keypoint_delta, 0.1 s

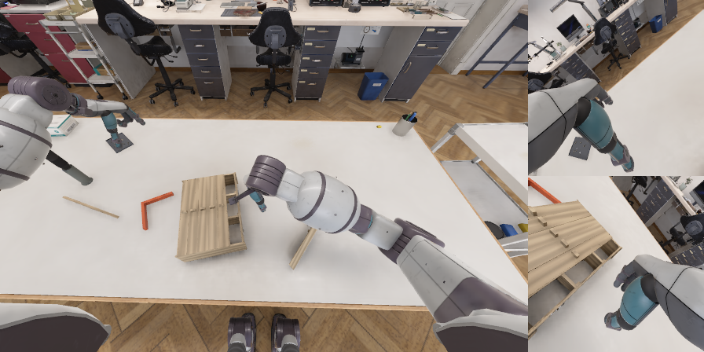R -20 594 319, 17 97 -15, -37 20 91, 63, tips 21 18 153, 30 101 155, 6 102 154. L -533 468 553, 0 100 1, -23 1 -97, 85, tips 21 14 152, 22 -130 153, 8 -55 93. Base. Camera 713, 0 81 59, 100 0 0

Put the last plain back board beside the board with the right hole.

R550518513516486497517496456t500508500i500489500m500489500 L500500500500500504498501496t500501500i500500501m500500500 B500500500
